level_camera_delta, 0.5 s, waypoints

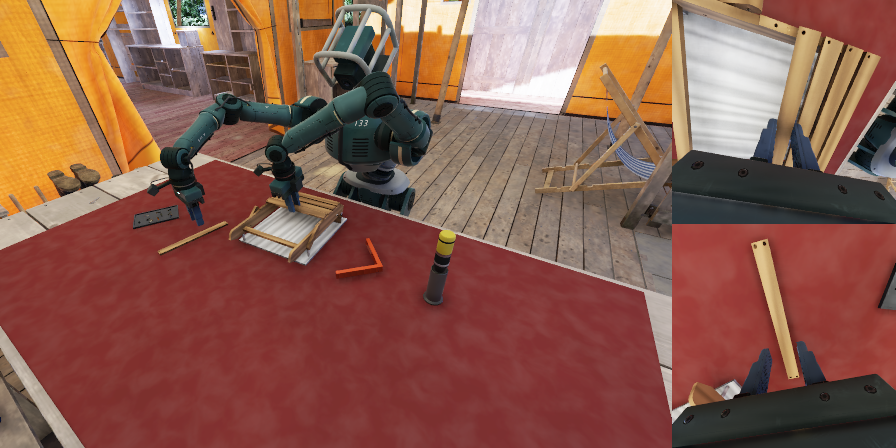R -464 534 809, 0 100 1, -70 0 71, 36. L -149 508 836, 10 98 17, 47 -20 86, 21. Base. Camera 598, -1 57 82, 100 2 0

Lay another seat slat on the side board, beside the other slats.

R500504500 L500502500500500500515 B500500500
